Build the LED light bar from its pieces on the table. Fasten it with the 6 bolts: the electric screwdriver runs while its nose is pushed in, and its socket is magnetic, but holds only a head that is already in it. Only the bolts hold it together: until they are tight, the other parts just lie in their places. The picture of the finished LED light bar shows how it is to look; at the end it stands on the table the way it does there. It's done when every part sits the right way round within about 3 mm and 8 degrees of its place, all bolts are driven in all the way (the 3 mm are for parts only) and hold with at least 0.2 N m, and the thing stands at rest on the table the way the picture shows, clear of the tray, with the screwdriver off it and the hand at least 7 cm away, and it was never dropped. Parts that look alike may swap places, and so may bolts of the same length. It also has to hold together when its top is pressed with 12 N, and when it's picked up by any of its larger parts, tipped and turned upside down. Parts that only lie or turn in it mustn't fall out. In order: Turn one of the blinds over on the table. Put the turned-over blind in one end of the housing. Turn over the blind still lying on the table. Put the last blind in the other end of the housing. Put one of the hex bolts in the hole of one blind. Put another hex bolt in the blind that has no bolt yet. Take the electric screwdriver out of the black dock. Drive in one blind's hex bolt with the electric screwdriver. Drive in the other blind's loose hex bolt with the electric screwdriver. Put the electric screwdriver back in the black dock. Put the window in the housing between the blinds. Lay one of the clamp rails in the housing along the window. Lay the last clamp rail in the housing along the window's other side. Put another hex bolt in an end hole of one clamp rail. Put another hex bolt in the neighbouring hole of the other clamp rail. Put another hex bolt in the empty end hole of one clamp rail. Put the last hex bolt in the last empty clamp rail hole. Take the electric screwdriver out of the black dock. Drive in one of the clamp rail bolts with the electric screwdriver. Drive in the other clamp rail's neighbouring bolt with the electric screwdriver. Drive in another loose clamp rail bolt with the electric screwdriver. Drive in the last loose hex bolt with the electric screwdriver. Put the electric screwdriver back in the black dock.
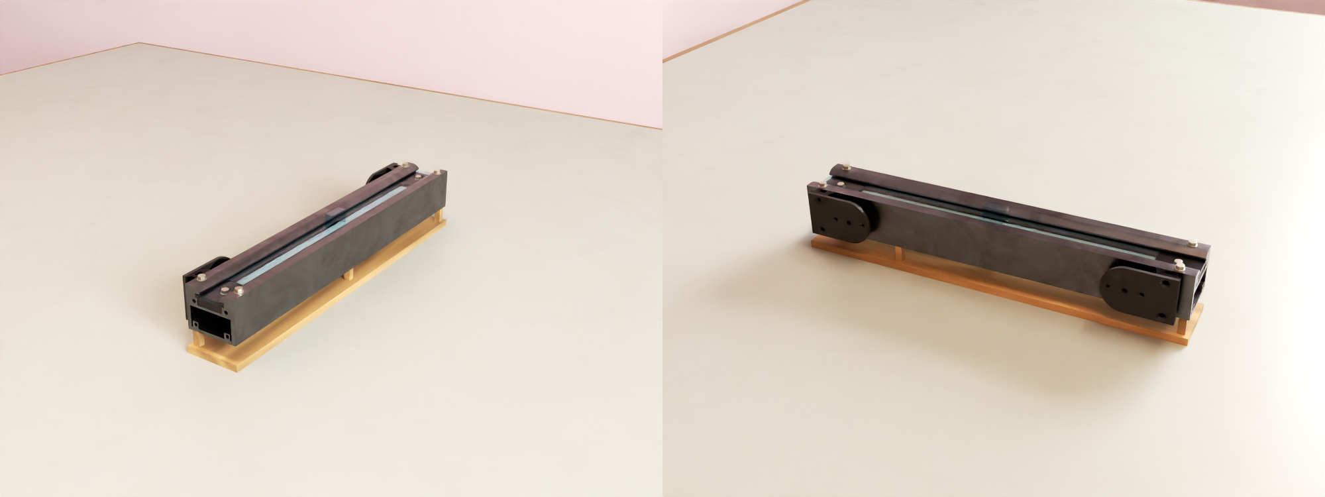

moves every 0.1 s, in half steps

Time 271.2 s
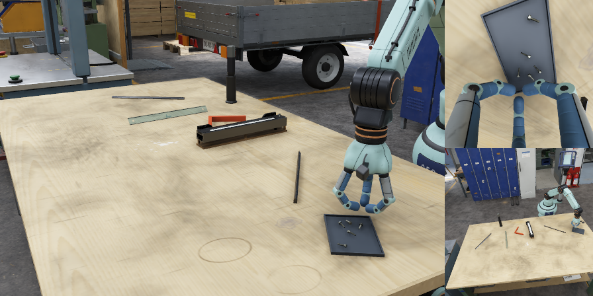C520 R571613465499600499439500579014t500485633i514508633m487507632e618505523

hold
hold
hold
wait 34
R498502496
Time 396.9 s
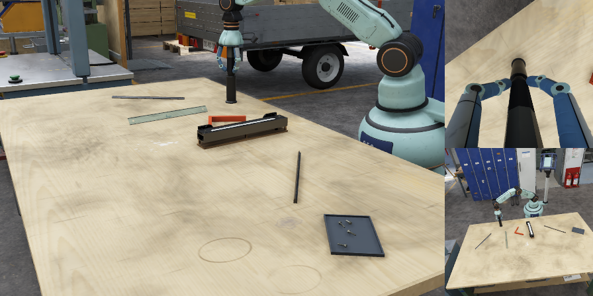C520 R508587717498600499446498416031t500477646i523510647m482512646e576504666

Rt500477500i514511499m479512500
Rt500485501i510508500m484508501
Rt500495500i504504500m493503500
hold
Rt500501500m501499500
hold
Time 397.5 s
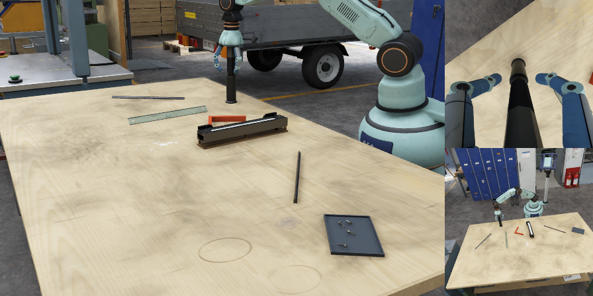C520 R508587717498600499446498416066t500459646i535520646m465521646e576504666

hold
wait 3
R498492501
R498478501
R498454501
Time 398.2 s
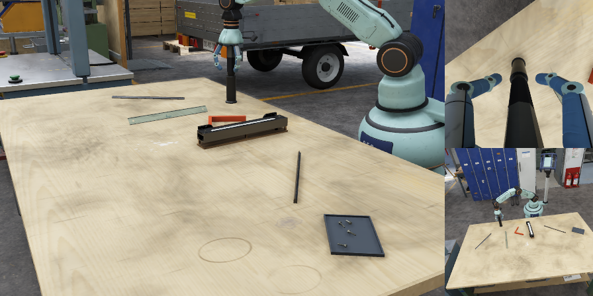C520 R508585717498600499446498416066t500459646i535520646m465520646e576504666

R500428500
R502412499
R502410499
R502422499
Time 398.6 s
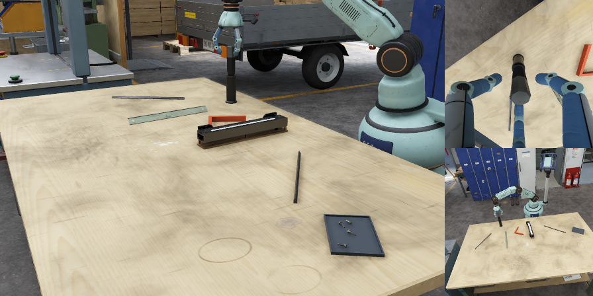C520 R508567717498600499446498416066t500459646i535520646m465520646e578501666

R500446500
R499468503
hold
R500498500
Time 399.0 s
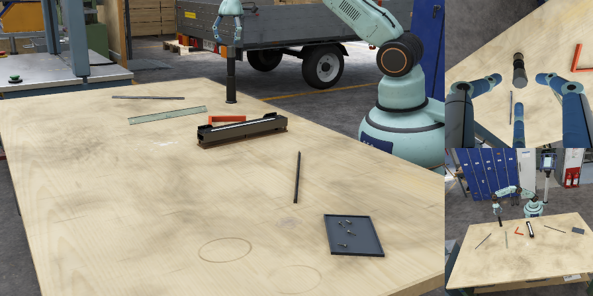C520 R508559717498600499446498416066t500459646i535520646m465520646e578501667

hold
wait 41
Rt500495502i504503502m495503502
Rt500484504i515509504m484509504
Rt500471503i527516502m473515503
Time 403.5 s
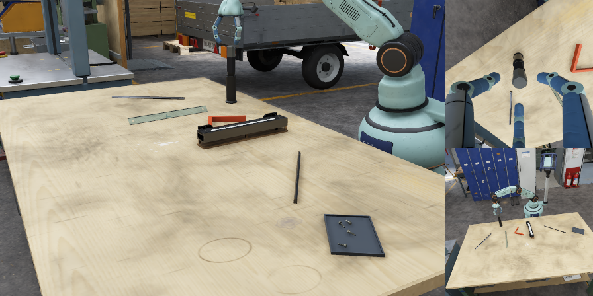C520 R508559717498600499446498416072t500456648i538522648m462522647e578501666

Rt500467499i530517498m471517499
Rt500478497i522512496m479512496
Rt500486497
Rt500493498
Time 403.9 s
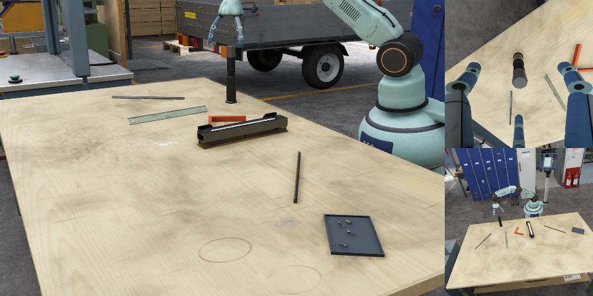C520 R508559717498600499446498416142t500420648i570540647m431540647e578501666

Rt500496499
Rt500500499
Rt500501500
Rt500501500
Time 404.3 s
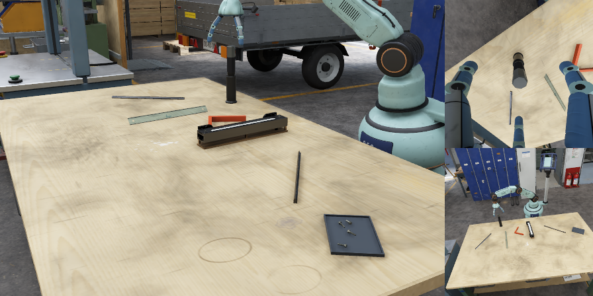C520 R508559717498600499446498416142t500418647i571541647m429541646e578501666

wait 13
R500496500
R497486499
R497474499
R502464499
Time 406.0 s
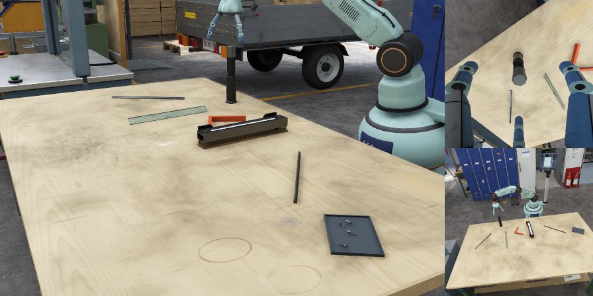C520 R507556717498600499446498416142t500418647i571541647m429541646e578502667

R504460500
R503460501
R501470502
R501486502
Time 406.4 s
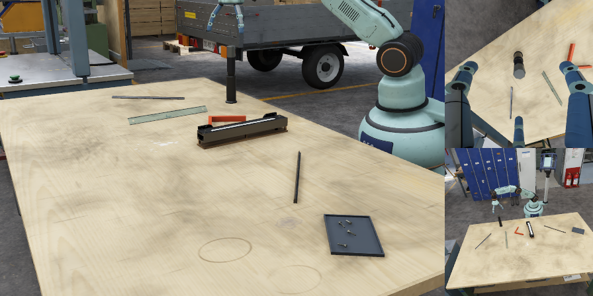C520 R508548717498600499446498416142t500418647i571541647m429541646e578503668

hold
hold
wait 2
B500498500
B500496500
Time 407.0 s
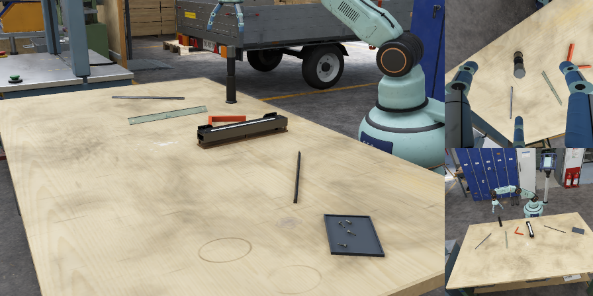C520 R508548717498600499446498416142t500418647i571541647m429541646e578503669

B500493500
B500489500
B500486500
B500483500
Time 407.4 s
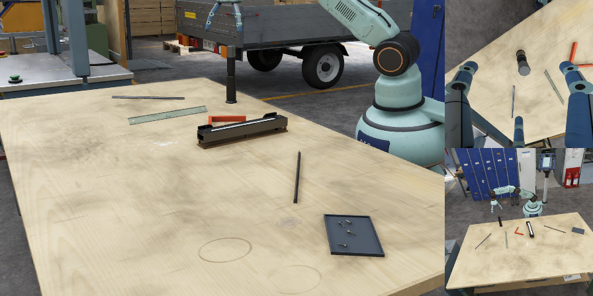C520 R506548721498600499446498416142t500418647i571541647m429541646e576503673

B500480500
B501478499
B501475499
B500473500
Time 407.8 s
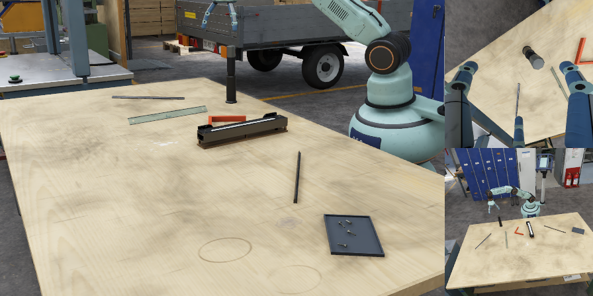C520 R502548730498600499446498416142t500418647i571541647m429541646e571503681

B500471500
B500469500
B501467500
B501465500
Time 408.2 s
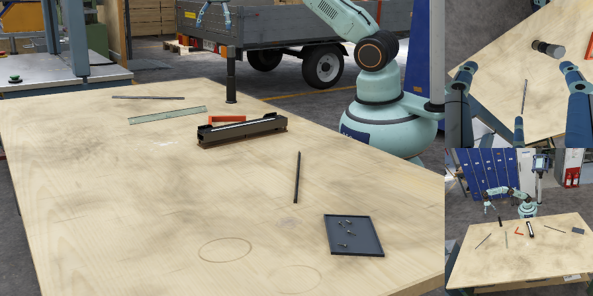C520 R495548742498600499446498416142t500418647i571541647m429541646e565503693

B500464499
B500463499
B500462500
B501461500
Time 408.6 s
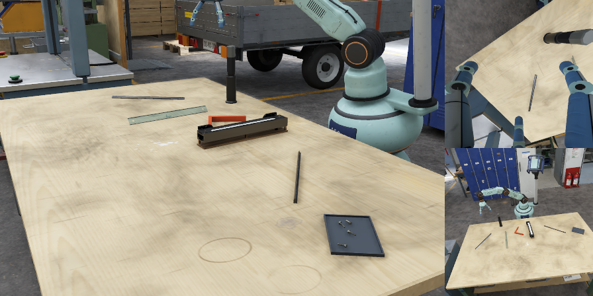C520 R488548756498600499446498416142t500418647i571541647m429541646e558503708

B501461500
B501461499
B500461499
B500461500
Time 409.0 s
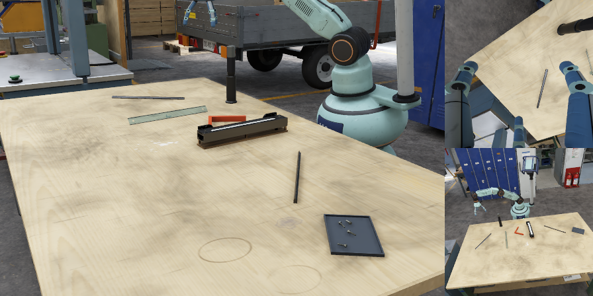C520 R480548772498600499445498416142t500418647i571541647m429541646e550503723

B500462500
B500463499
B501464499
B501465500
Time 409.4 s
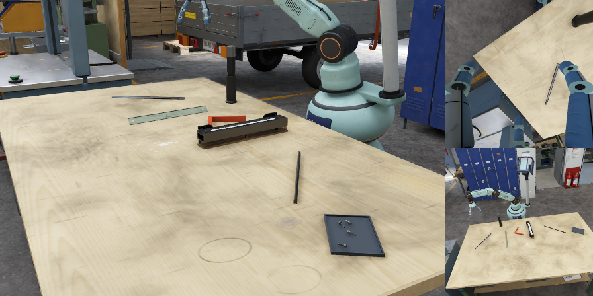C520 R473548787498600499445498416142t500418647i571541647m429541646e542503738

B500468500
B500470500
B500471500
B501473500
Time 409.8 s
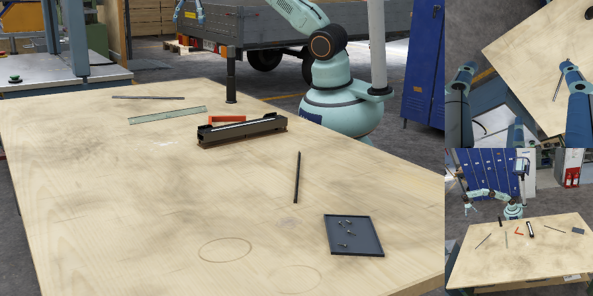C520 R467548799498600499445498416142t500418647i571541647m429541646e536503750

B501475499
B500478499
B500481500
B500483500
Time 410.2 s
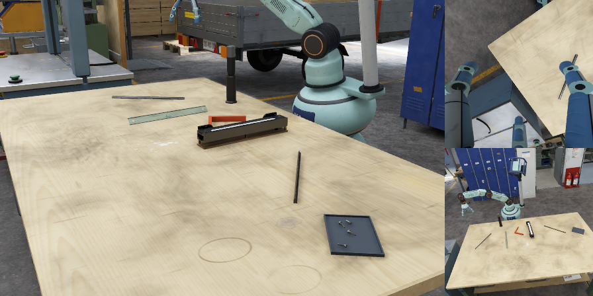C520 R462548807498600498445498416142t500418647i571541647m429541646e531503759

B500486500
B500490500
B500493500
B500496500
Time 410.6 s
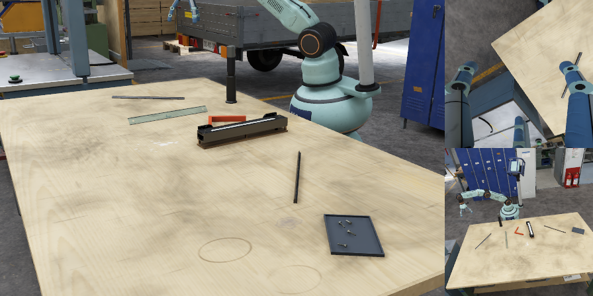C520 R460548812498600498445498416142t500418647i571541647m429541646e529503763

hold
hold
hold
hold
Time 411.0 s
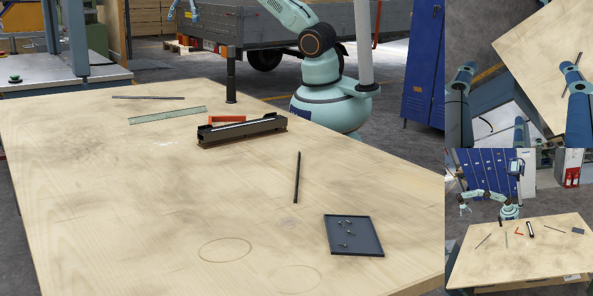C520 R460548812498600499445498416142t500418647i571541647m429541646e529503763

hold
hold
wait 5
Rt500504500i497498500m504498500
R500500489500496500500t500512500i489494500m511494500
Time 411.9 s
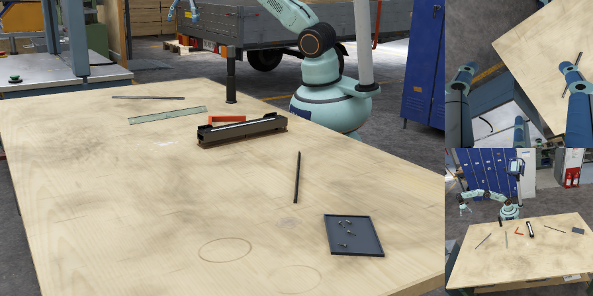C520 R460548812498600499445498416142t500420647i569539647m432539647e529503763

R500502476500492500500t500512500m511494500
R500502461500488500500t500510500i490495500m510494500
R499502448500484500500t500507500i490495500m510494500
R496506434500482500500t500505500i490494500m510494500
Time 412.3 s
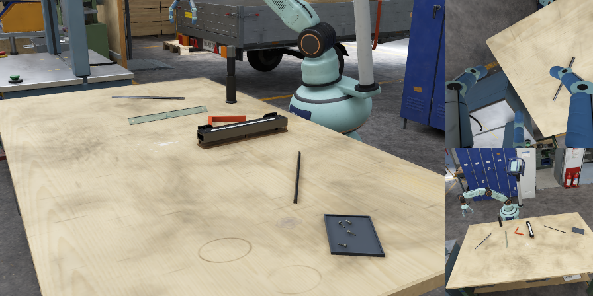C520 R460549803498600498454498411112t500434647i555532647m446531647e531497757

R494512420500482500500t500505500i490494500m510494500
R496518410500482500500t500506500i490494500m510494500
R498524405500482500500t500508500i490494500m510494500
R500528404500482500500t500509500i490494499m510494498
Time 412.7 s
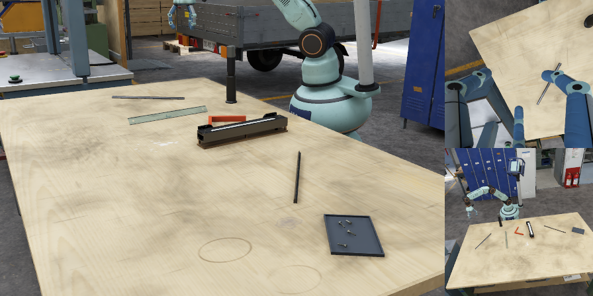C520 R459553783498600499467498406089t500442647i543525647m458524647e535489744

R497532403500482500500t500509500i490494495m510494494
R497532401500480500500t500509500i490494491m510494490
R498532399500480500500t500508499i492495490m505497494
R498532400500482500500t500511495i496498494m504498494
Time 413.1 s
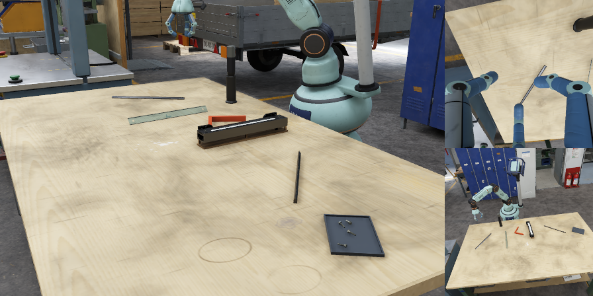C520 R459561761498600499481499402063t500453646i531518637m468518638e539484733

R494532405500482500500t500512491i497498495m503498496
R492538405500482500500t500512489
R494548405500482500500t500505494
R495552407498482501500t500502496
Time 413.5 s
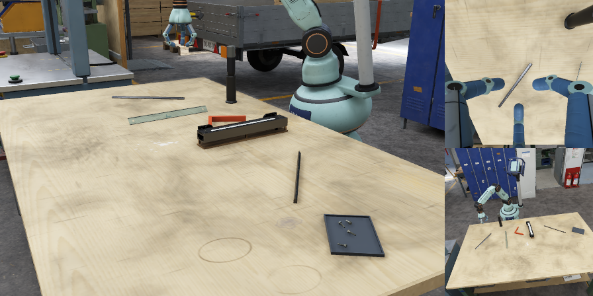C520 R457570740499600500495500400051t500466636i529516634m471516634e540483726

R495550408498480501500t500501498
R496548410500482500500t500501502i496498499m504498498
R498546409500482500500t500504501i492496497m508496496
R498546409498482501500t500499502i501501500m499501500
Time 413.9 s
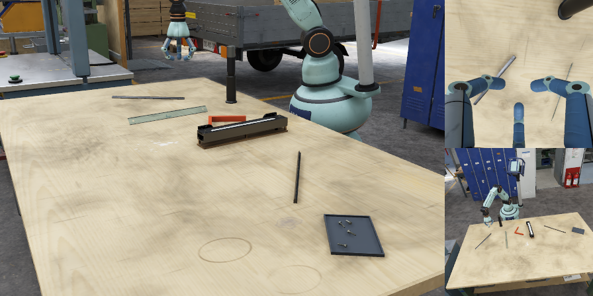C520 R457580720499600500509500400042t500468636i524514632m476514632e538485719

R498546409498482501500t500500497i503502501
R500546413500482500500
R499548411500480500500
R497546412498480501500
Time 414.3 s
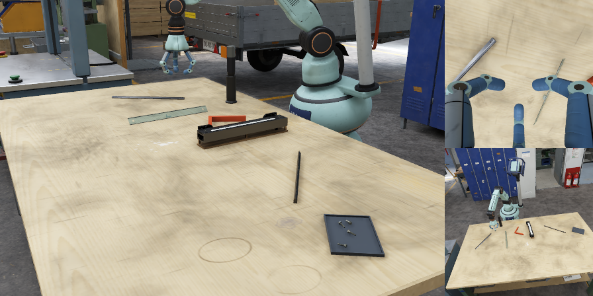C520 R456591701499600500523500403050t500467634i528516634m471517634e534489712

R497550412498482501500
R497550412500482500500
R496548410500482500500
R497544416498482501500
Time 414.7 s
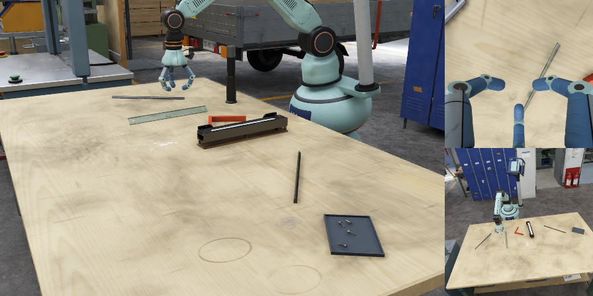C520 R456601682499600500536500407050t500467634i528516634m471517634e529495704

R499542422498480501500
R501534436498480501500
R500526445500482500500
R498516460500486500500
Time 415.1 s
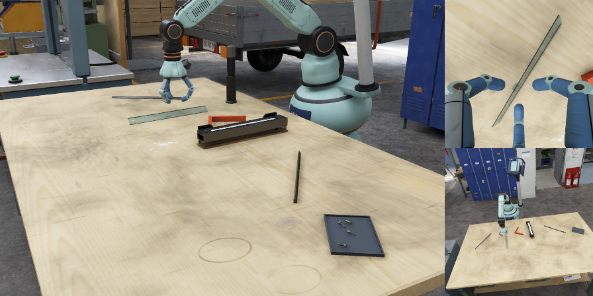C520 R456608668500600500549500413050t500467634i528516634m471517634e526502697

R500512474500490500500
R501506487498494501500
R500502496
hold
hold
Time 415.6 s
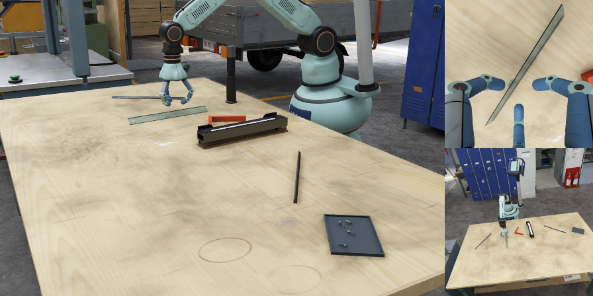C520 R456609666499600499552500415050t500467634i528516634m471517634e525503695

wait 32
Rt500502499i498499499m502499499
R503502503t500512499i490494499m511494499
R510504509
R516508511i495497499m505497499
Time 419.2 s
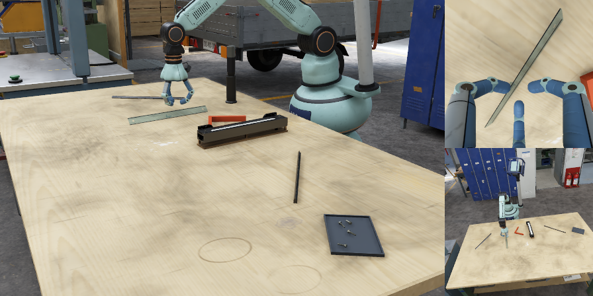C520 R457610667499600499552500415030t500477633i520512633m480512633e526503696

R517514510t500501499i498499499m502498499
R515516509t500504498i495497497m505497497
R510514509t500508496i489494494m511494494
R507510506t500512493i484491489m516491489
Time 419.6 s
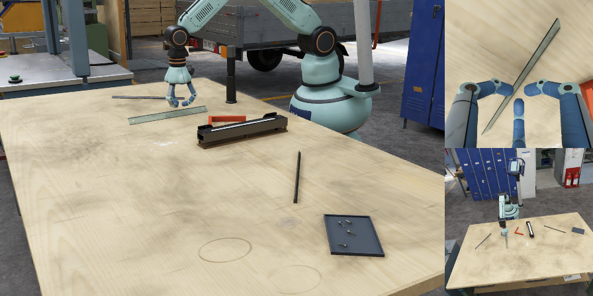C520 R460613669499600499552500415015t500484630i513508629m487508629e526501697

Rt500510494m513492491
R500500500t500494505i507504506m493504506
Rt500491507
hold
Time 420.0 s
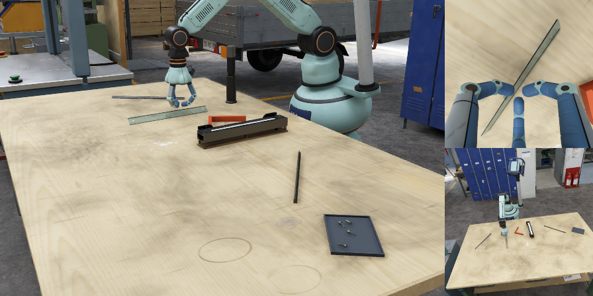C520 R460613669499600499552500415019t500482632i515508631m485508632e526501697

Rt500497501
hold
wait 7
R500502500
R496510500
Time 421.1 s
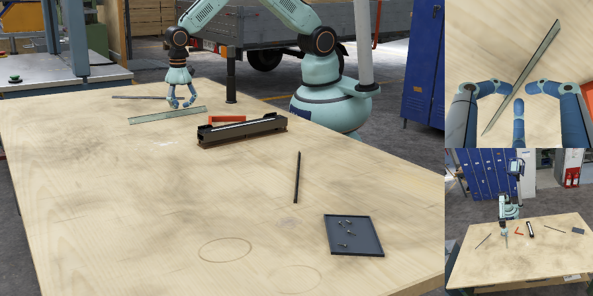C520 R460613669499600499552500415024t500480632i517510633m483510633e526501697

R493520499
R493522499
R497518499
R502512499
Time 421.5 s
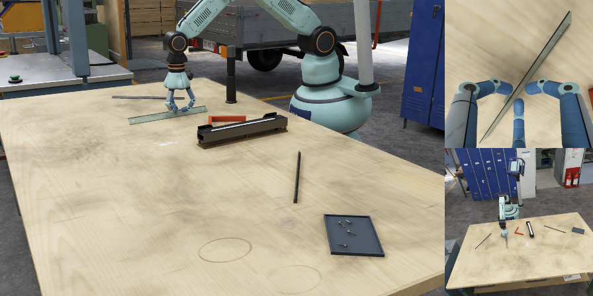C520 R459618669499600499552500415024t500480632i517510633m483510633e524504696

R504506498
R502502495
R503498492
R505496491
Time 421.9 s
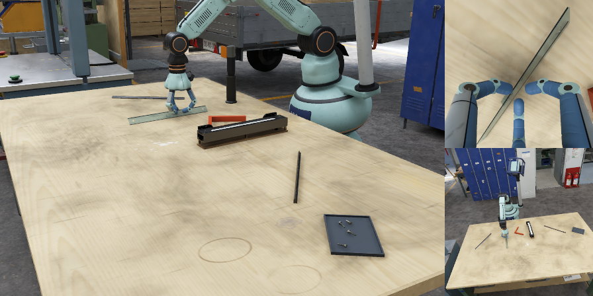C520 R460618667499600499552500415024t500480632i517510633m483510633e524504695

R508494492
R507494491
R505496487
R506500489
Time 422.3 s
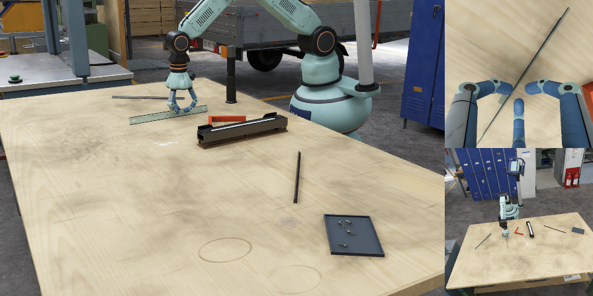C520 R461617665499600499552500415024t500480632i517510633m483510633e525504694

R507504491
R505504491
R504504494
R502506495
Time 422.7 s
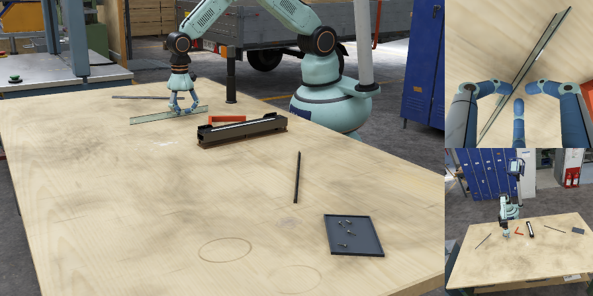C520 R462618664499600499552500415024t500480632i517510633m483510633e526504694

R502508495
R503508497
R503506497
R503506497
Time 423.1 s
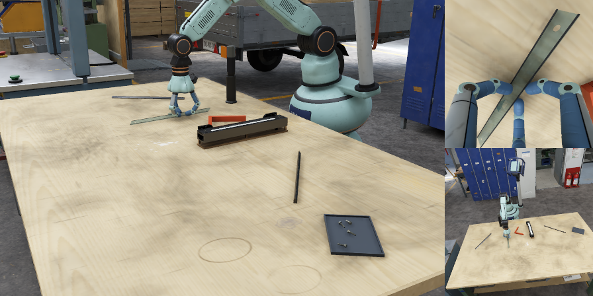C520 R463619663499600499552500415024t500480632i517510633m483510633e525505693

R502506495
R504504494
R504500494
R503498492
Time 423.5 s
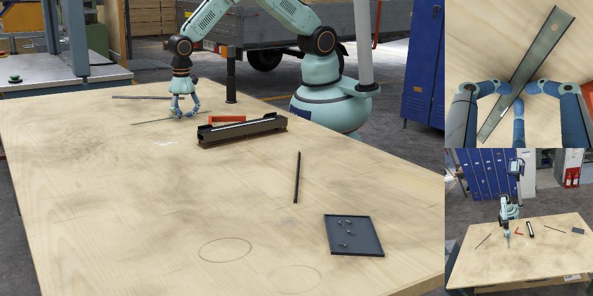C520 R464620661499600499552500415024t500480632i517510633m483510633e525505692

R503498492
R504492494
R502484499
R499476503
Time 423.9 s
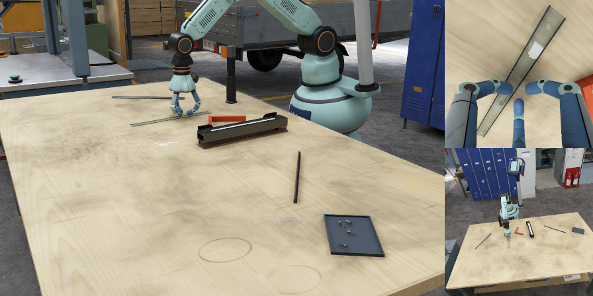C520 R464618661499600499552500415024t500480632i517510633m483510633e526504692

R495478504
R497486503
hold
hold
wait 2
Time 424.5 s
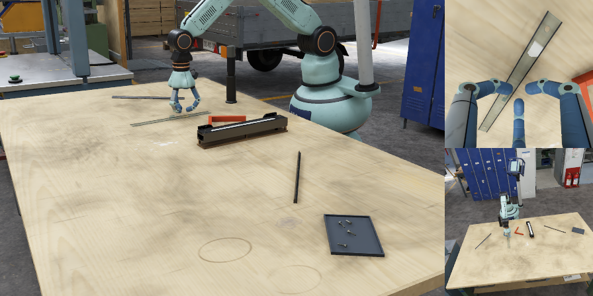C520 R464615661499600499552500415024t500480632i517510633m483510633e527502693

R497496499t500492501i507504500m493504500
R491488499t500487502i511506501m489506501
R486478502i510506501
R482472503
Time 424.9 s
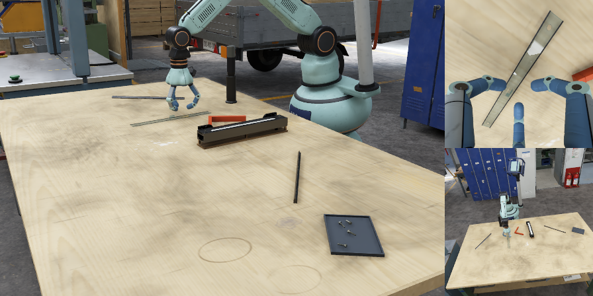C520 R461612661499600499552500415046t500468634i527516634m473515634e527502693

R478474505t500498500
R479486502
R483496501
R492500501
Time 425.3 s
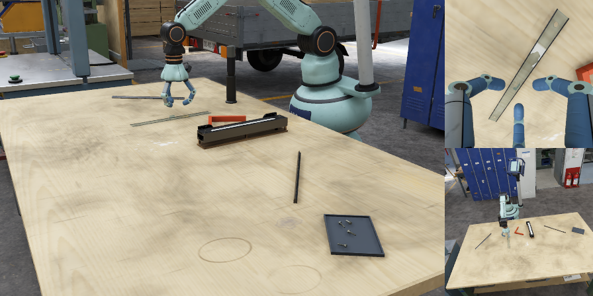C520 R457609662499600499552500415049t500467634i528516634m472516634e526503694

hold
hold
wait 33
R499502498500496500500t500507499i494496499m505497499
R496508495500482500500t500503499i497498499m502499499
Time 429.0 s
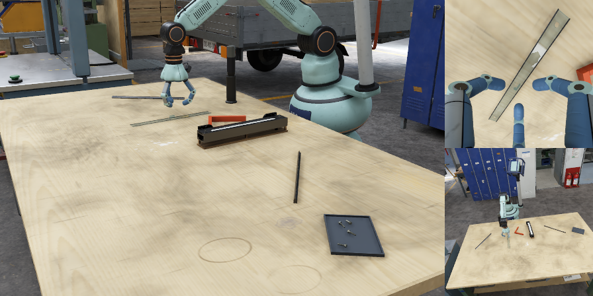C520 R457609662499600499552500415049t500467634i528516634m472516634e526504694

R493514494500466500500t500508496i489494495m511494495
R492522492500452500500t500518491i478488486m522487486
R492524491500446500500t500521488i475485481m526485481
R492520492500450500500t500516492i482489487m518489487
